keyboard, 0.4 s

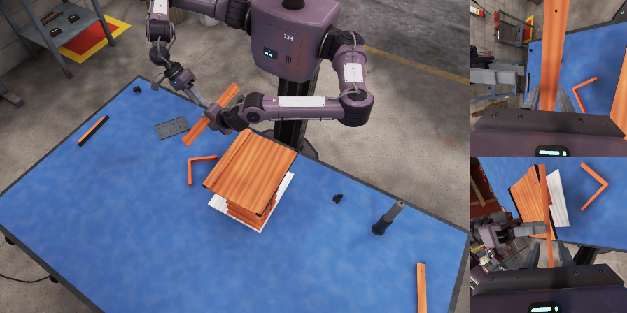R -163 847 828, 58 76 -31, -54 64 55, 35. L -133 893 778, -54 64 55, 57 76 -31, 34. Base. Camera 1186, -3 83 56, 100 4 0

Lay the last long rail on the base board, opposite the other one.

R> a5 r12 w3 L> d28 r2 s23 k5 l5 x10
